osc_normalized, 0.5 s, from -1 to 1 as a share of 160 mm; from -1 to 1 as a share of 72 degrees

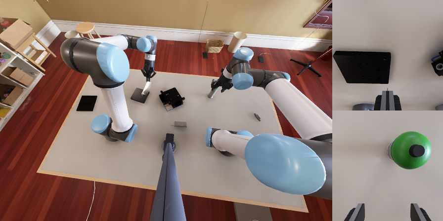R 401 -299 200, 0 1 -100, 0 -100 -1, 58. L 486 226 132, -56 10 -82, -18 -98 1, 0. Camera -100 7 842, 42 5 -91, 12 -99 0

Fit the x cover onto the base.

[0.000, 0.001, 0.000, -0.006, -0.001, 0.000, -0.36, -0.207, -0.213, -0.017, 0.007, 0.011, 0.407, 1.00]
